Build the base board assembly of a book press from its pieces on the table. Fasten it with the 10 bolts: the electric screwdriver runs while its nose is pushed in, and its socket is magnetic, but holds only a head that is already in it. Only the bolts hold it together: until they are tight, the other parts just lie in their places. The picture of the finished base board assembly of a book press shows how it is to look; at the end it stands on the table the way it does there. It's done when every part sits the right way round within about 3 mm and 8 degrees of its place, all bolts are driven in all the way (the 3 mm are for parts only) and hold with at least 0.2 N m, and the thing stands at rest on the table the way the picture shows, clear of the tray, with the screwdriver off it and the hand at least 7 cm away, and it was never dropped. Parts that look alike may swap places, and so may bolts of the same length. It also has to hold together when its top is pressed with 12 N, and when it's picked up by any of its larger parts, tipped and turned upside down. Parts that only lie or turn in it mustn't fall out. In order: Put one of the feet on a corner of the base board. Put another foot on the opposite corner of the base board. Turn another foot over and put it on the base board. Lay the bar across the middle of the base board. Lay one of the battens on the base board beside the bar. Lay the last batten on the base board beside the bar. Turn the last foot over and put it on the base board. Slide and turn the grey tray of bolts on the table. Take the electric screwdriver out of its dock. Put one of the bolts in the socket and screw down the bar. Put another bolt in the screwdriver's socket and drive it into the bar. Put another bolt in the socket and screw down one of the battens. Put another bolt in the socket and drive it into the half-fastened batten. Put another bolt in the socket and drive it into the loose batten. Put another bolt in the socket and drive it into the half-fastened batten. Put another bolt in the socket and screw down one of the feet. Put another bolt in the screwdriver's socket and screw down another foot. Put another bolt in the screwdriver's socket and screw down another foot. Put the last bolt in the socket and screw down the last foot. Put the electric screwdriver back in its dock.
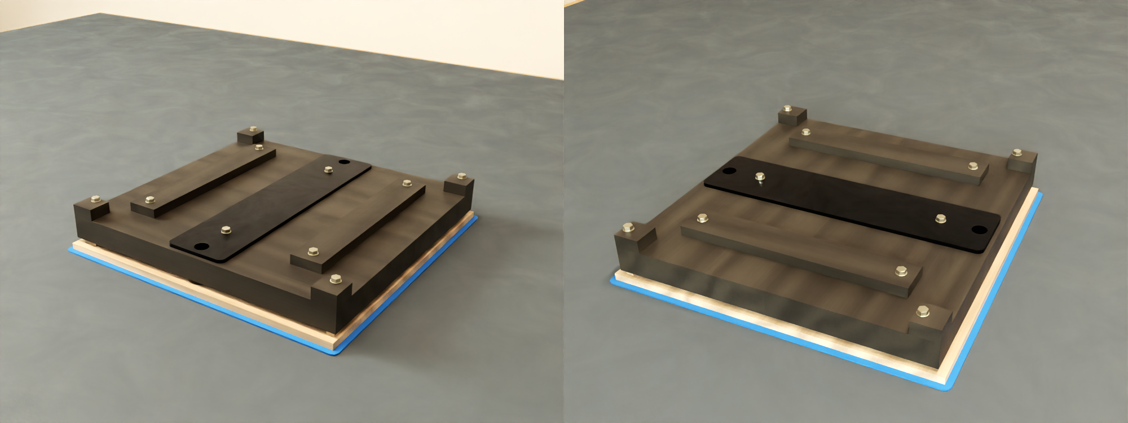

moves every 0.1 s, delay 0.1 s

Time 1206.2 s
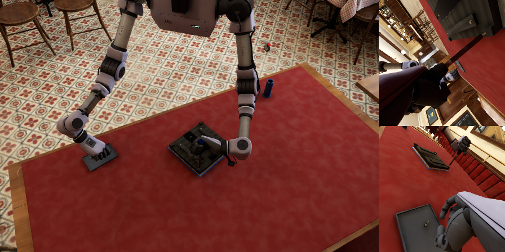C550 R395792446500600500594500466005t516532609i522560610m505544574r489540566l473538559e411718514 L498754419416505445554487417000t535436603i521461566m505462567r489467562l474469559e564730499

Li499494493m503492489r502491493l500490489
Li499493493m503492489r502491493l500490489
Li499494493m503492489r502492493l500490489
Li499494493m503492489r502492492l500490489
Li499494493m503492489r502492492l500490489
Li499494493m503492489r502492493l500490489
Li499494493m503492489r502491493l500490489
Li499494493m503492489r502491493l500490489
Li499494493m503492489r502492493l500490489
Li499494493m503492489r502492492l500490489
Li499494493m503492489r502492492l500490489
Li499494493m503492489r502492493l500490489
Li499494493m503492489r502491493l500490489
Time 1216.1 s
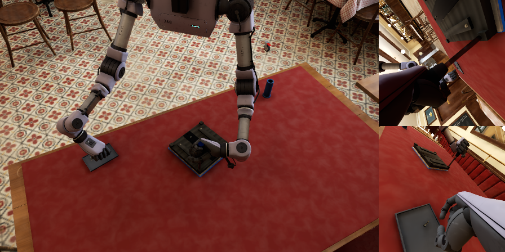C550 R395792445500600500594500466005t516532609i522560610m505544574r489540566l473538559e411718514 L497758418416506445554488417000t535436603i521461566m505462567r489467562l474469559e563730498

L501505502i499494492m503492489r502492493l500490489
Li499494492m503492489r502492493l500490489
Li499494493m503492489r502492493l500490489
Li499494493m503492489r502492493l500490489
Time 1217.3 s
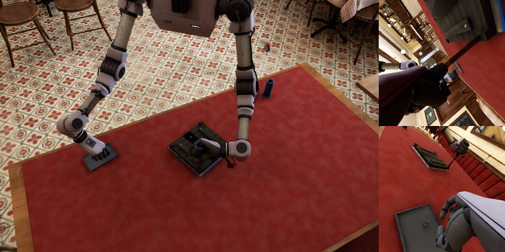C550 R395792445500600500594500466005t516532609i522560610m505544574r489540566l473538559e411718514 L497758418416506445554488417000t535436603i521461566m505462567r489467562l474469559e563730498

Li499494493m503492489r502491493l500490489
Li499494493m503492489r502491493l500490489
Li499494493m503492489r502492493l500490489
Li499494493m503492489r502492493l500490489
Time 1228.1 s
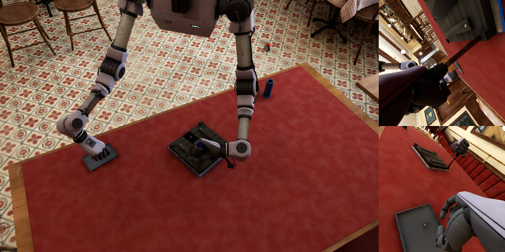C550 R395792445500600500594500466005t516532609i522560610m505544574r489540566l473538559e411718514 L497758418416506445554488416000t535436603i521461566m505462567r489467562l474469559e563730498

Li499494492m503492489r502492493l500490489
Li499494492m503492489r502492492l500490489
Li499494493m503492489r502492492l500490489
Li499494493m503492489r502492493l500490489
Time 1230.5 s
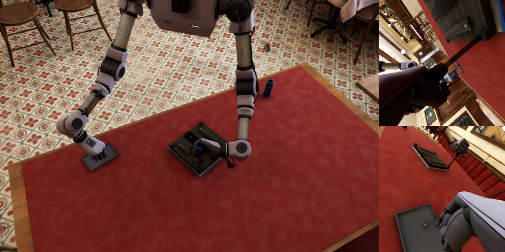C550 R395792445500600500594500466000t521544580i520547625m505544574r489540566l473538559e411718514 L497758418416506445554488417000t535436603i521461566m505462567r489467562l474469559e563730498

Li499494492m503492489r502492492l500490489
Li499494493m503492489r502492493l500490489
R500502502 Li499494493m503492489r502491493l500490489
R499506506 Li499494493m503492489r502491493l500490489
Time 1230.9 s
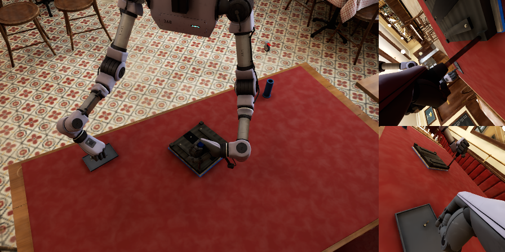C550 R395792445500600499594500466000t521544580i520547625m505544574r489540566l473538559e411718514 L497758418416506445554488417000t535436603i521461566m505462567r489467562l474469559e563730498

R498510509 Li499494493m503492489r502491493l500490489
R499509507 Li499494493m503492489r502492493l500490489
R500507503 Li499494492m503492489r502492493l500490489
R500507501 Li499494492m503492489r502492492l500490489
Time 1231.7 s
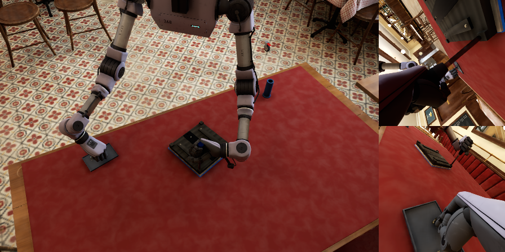C550 R394798448500600500594500466000t521544580i520547625m505544574r489540566l473538559e411718514 L497758418416506445554488417000t535436603i521461566m505462567r489467562l474469559e563730498

R503501507 Li499494493m503492489r502491493l500490489
R503501507 Li499494493m503492489r502492493l500490489
R504500506 Li499494492m503492489r502492493l500490489
R505500505 Li499494492m503492489r502492492l500490489
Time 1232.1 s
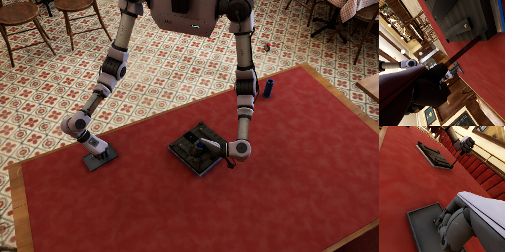C550 R395798451499600500594500466000t521544580i520547624m505544574r489540566l473538559e412721518 L497758418416506445554488416000t535436603i521461566m505462567r489467562l474469559e563730498

R505500505 Li499494493m503492489r502492492l500490489
R503496503 Li499494493m503492489r502492493l500490489
R502492502 Li499494493m503492489r502491493l500490489
R501489501 Li499494493m503492489r502491493l500490489
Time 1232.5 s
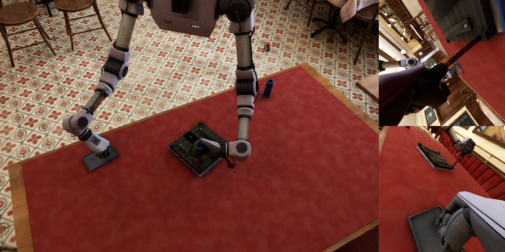C550 R397797452499600500594500466000t521544580i520547624m505544574r489540566l473538559e413723521 L497758418416506445554488416000t535436603i521461566m505462567r489467562l474469559e563730498

R500486501 Li499494493m503492489r502491493l500490489
R500485501 Li499494493m503492489r502492493l500490489
R500488501 Li499494492m503492489r502492493l500490489
R500493500 Li499494492m503492489r502492492l500490489
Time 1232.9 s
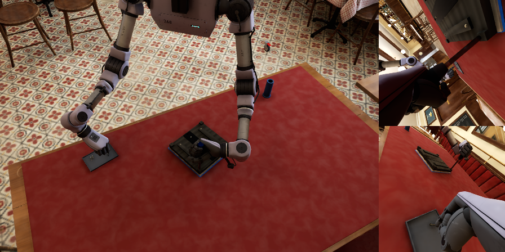C550 R397791452499600499594500466000t521544580i520547624m505544574r489540566l473538559e413724524 L497758418416506445554488416000t535436603i521461566m505462567r489467562l474469559e563730498

Li499494493m503492489r502492492l500490489
R500500501 Li499494493m503492489r502491493l500490489
Li499494493m503492489r502491493l500490489
Li499494493m503492489r502491493l500490489
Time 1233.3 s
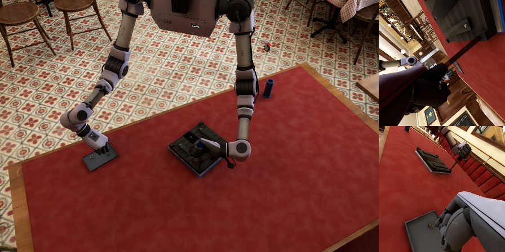C550 R397790452500600499594500466000t521544580i520547624m505544574r489540566l473538559e413724524 L497758418416506445554488416000t535436603i521461566m505462567r489467562l474469559e563730498

Li499494493m503492489r502492493l500490489
Rt500500501i500502501 Li499494493m503492489r502492493l500490489
Rt499500513i501514504 Li499494492m503492489r502492493l500490489
Rt497486535i503533505 Li499494492m503492489r502492493l500490489
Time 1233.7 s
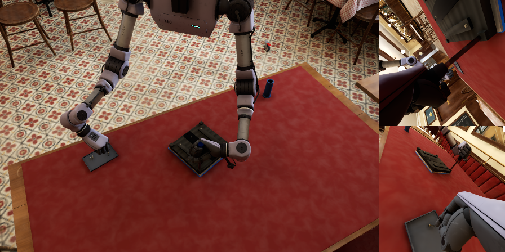C550 R397790452500600500594500466000t521544581i521549625m505544574r489540566l473538559e413724525 L497758418416506445554488417000t535436603i521461566m505462567r489467562l474469559e563730498

Rt495459541i504544501 Li499494493m503492489r502492492l500490489
Rt495448526i504542496 Li499494493m503492490r502492492l500490489
Rt498462508 Li499494493m503492490r502491493l500490489
Rt499481499 Li499494493m503492489r502491493l500490489
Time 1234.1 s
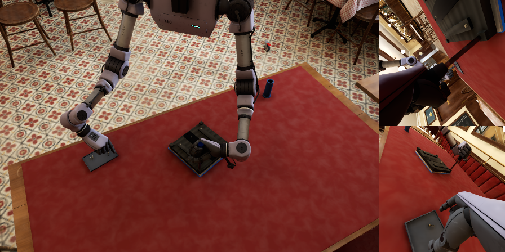C550 R397790452500600500594500466056t516500625i525599626m505544574r489540566l473538559e413724525 L497758418416506445554488417000t535436603i521461566m505462567r489467562l474469559e563730498

Rt500492498 Li499494493m503492489r502491493l500490489
Li499494493m503492489r502492493l500490489
Li499494493m503492489r502492493l500490489
Rt500502501 Li499494493m503492489r502492493l500490489
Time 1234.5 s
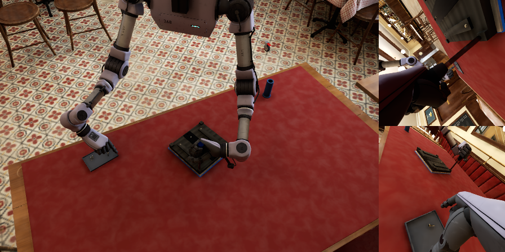C550 R397790452500600500594500466071t515488623i526605625m505544574r489540566l473538559e413724525 L497758418416506445554488417000t535436603i521461566m505462567r489467562l474469559e563730498

Rt500510502i500497501 Li499494492m503492489r502492493l500490489
Rt500513501i500493501 Li499494492m503492489r502492492l500490489
Rt500513500i499490501 Li499494493m503492489r502492492l500490489
Rt500511494i499490500 Li499494493m503492490r502491493l500490489
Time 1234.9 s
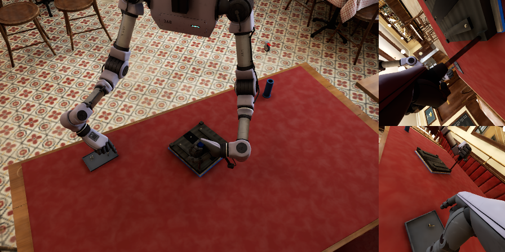C550 R397790452500600500594500466057t515499624i525599626m505544574r489540566l473538559e413724525 L497758418416506445554488417000t535436603i521461566m505462567r489467562l474469559e563730498

Rt500510489i499491497 Li499494493m503492490r502491493l500490489
Rt500510486i499490493 Li499494493m503492489r502491493l500490489
Rt500509490i500491489 Li499494493m503492489r502492493l500490489
Rt500510495i500491487 Li499494493m503492489r502492493l500490489
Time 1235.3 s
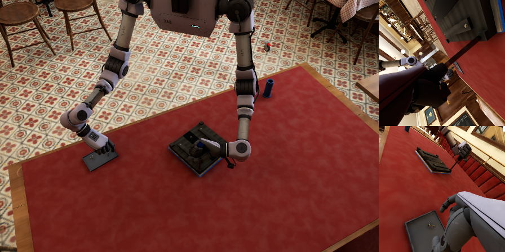C550 R397790452500600500594500466035t516514612i524584621m505544574r489540566l473538559e413724525 L497758418416506445554488417000t535436603i521461566m505462567r489467562l474469559e563730498

Rt500510498i500491491 Li499494493m503492489r502492493l500490489
Rt500510499i499491496 Li499494492m503492489r502492492l500490489
Rt500510499i499490499 Li499494492m503492489r502492492l500490489
Rt500508500i499490500 Li499494493m503492489r502491493l500490489
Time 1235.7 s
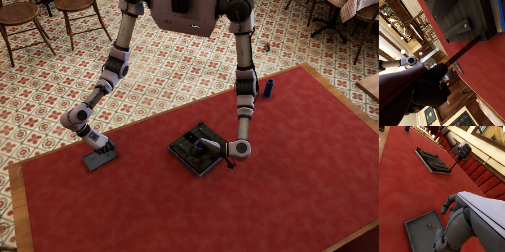C550 R397790452500600500594500466017t516526608i523572610m505544574r489540566l473538559e413724525 L497758418416506445554488417000t535436603i521461566m505462567r489467562l474469559e563730498

Rt500504500i500495500 Li499494493m503492489r502491493l500490489
Rt500502500i500495500 Li499494493m503492489r502491493l500490489
Rt500493499i500497499 Li499494493m503492489r502492493l500490489
Rt500502497i499489495m500500498r500500498l500500498 Li499494493m503492489r502492493l500490489
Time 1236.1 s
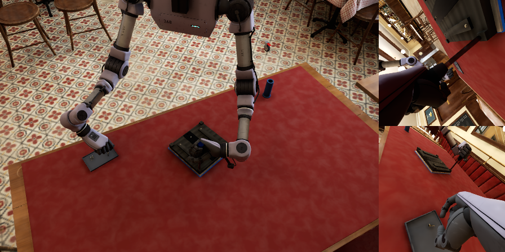C550 R397790452500600500594500466007t516532608i522563610m505544574r489540566l473538559e413724525 L497758418416506445554488417000t535436603i521461566m505462567r489467562l474469559e563730498

Rt502512494i499483491m500500497r500500497 Li499494493m503492489r502492493l500490489
Rt502518492i498482490m500500497r500500497l500500497 Li499494493m503492489r502492493l500490489
Rt501514495i499491496m500500497r500500497 Li499494492m503492489r502492492l500490489
Rt499494503i501511506m500500503r500500503l500500502 Li499494492m503492489r502492492l500490489
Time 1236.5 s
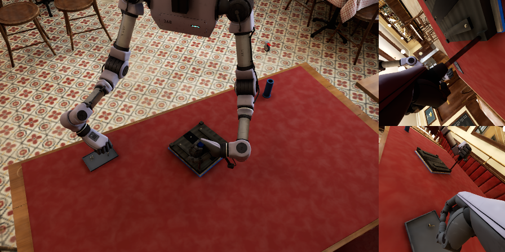C550 R397790452500600500594500466000t516539603i521550604m505544571r489540563l473538557e413724525 L497758418416506445554488417000t535436603i521461566m505462567r489467562l474469559e563730498

R501502498t499493504 Li499494493m503492489r502491493l500490489
R502506494t500493504 Li499494493m503492490r502491493l500490489
R504507491t500497502l500500501 Li499494493m503492490r502491493l500490489
R504507491500501500500 Li499494493m503492489r502492493l500490489
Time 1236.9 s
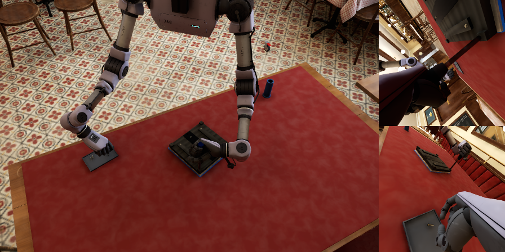C550 R398791450500600500594500466004t516533608i522560609m505544574r489540566l473538559e413724523 L497758418416506445554488417000t535436603i521461566m505462567r489467562l474469559e563730498

R503504494 Li499494493m503492489r502492493l500490489
Li499494492m503492489r502492492l500490489
Li499494492m503492489r502492492l500490489
Li499494493m503492489r502491493l500490489
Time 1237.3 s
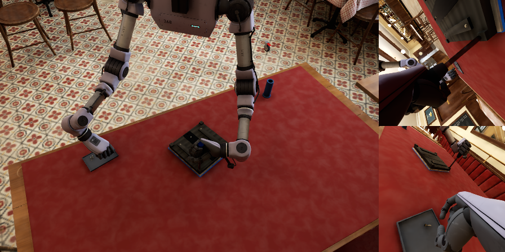C550 R399793448500600500594500466005t516532608i522561609m505544574r489540566l473538559e414722519 L497758418416506445554488417000t535436603i521461566m505462567r489467562l474469559e563730498

Li499494493m503492489r502491493l500490489
Li499494493m503492489r502491493l500490489
Li499494493m503492489r502492493l500490489
Li499494493m503492489r502492493l500490489
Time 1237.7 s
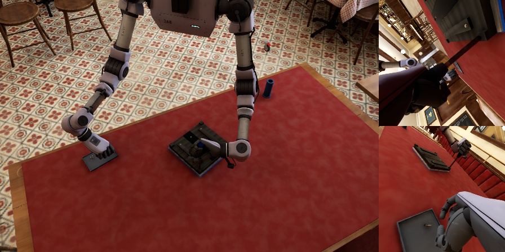C550 R399793448500600499594500466005t516532608i522561609m505544574r489540566l473538559e414722519 L497758418416506445554488417000t535436603i521461566m505462567r489467562l474469559e563730498

Li499494493m503492489r502492493l500490489
Li499494493m503492489r502492493l500490489
Li499494492m503492489r502492492l500490489
Li499494492m503492489r502492492l500490489
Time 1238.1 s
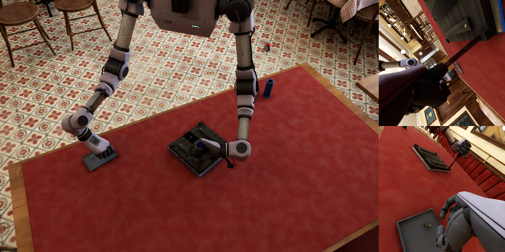C550 R399793448500600499594500466005t516532608i522561609m505544574r489540566l473538559e414722519 L497758418416506445554488417000t535436603i521461566m505462567r489467562l474469559e563730498

Li499494493m503492489r502491493l500490489
Li499494493m503492490r502491493l500490489
Li499494493m503492490r502491493l500490489
Li499494493m503492489r502492493l500490489
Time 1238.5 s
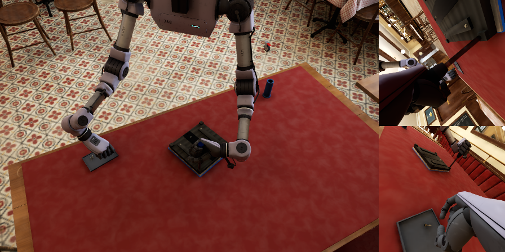C550 R399793448500600499594500466005t516532608i522561609m505544574r489540566l473538559e414722519 L497758418416506445554488417000t535436603i521461566m505462567r489467562l474469559e563730498

Li499494493m503492489r502492493l500490489
Li499494493m503492489r502492493l500490489
Li499494493m503492489r502492492l500490489
Li499494492m503492489r502492492l500490489
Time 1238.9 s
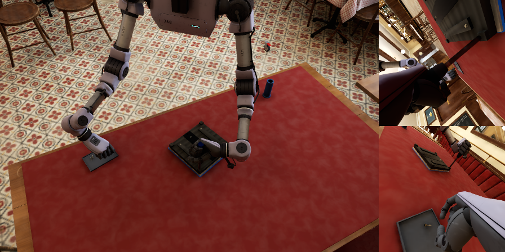C550 R399793448500600499594500466005t516532608i522561609m505544574r489540566l473538559e414722519 L497758418416506445554488417000t535436603i521461566m505462567r489467562l474469559e563730498

Li499494492m503492489r502491493l500490489
Li499494493m503492489r502491493l500490489
Li499494493m503492489r502491493l500490489
Li499494493m503492489r502492493l500490489
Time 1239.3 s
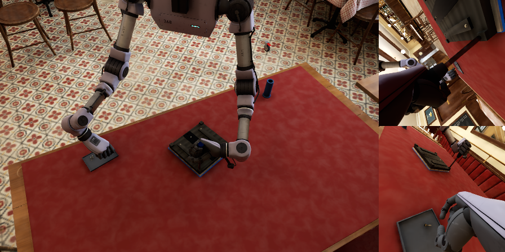C550 R399793448500600499594500466005t516532608i522561609m505544574r489540566l473538559e414722519 L497758418416506445554488417000t535436603i521461566m505462567r489467562l474469559e563730498

Li499494493m503492489r502492493l500490489
Li499494493m503492489r502492493l500490489
Li499494493m503492489r502492493l500490489
Li499494493m503492489r502492492l500490489
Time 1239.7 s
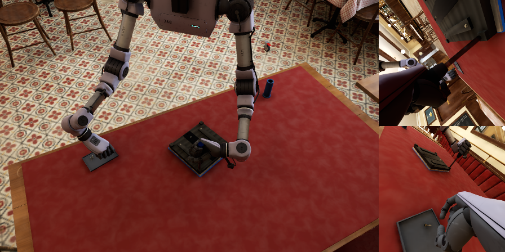C550 R399793448500600499594500466005t516532608i522561609m505544574r489540566l473538559e414722519 L497758418416506445554488417000t535436603i521461566m505462567r489467562l474469559e563730498

Li499494492m503492489r502492492l500490489
Li499494492m503492489r502491493l500490489
Li499494493m503492489r502491493l500490489
Li499494493m503492489r502491493l500490489
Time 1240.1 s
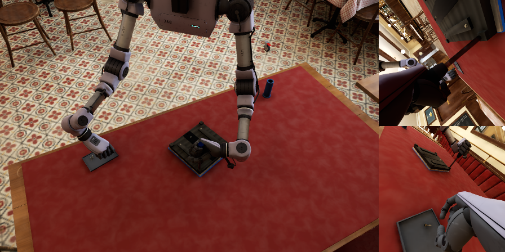C550 R399793448500600499594500466005t516532608i522561609m505544574r489540566l473538559e414722519 L497758418416506445554488417000t535436603i521461566m505462567r489467562l474469559e563730498

Li499494493m503492489r502492493l500490489
Li499494493m503492489r502492493l500490489
Li499494493m503492489r502492493l500490489
Li499494493m503492489r502492493l500490489
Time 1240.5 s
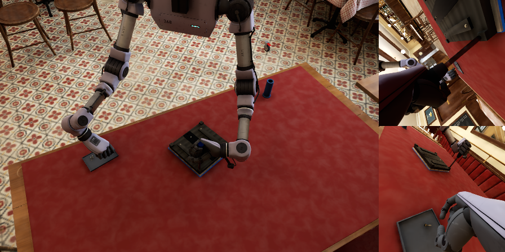C550 R399793448500600499594500466005t516532608i522561609m505544574r489540566l473538559e414722519 L497758418416506445554488417000t535436603i521461566m505462567r489467562l474469559e563730498

Li499494493m503492489r502492492l500490489
Li499494492m503492489r502492492l500490489
Li499494492m503492489r502491493l500490489
Li499494493m503492490r502491493l500490489
